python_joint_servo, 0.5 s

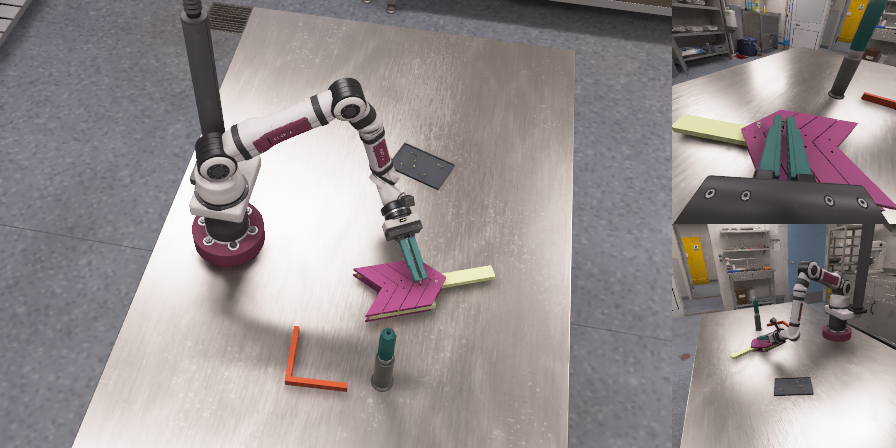R joints -23 62 105 -115 81 -38, 460 -53 57, 47 -81 -34, -87 -50 0, 6. Camera 445 -1022 1514, -11 59 -80, 98 19 1
arm.servo_j([-0.395, 1.078, 1.825, -2.015, 1.418, -0.659])
arm.gripper.move(0.006)

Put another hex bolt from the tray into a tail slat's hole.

arm.servo_j([-0.391, 1.097, 1.811, -2.020, 1.418, -0.654])
arm.gripper.move(0.000)
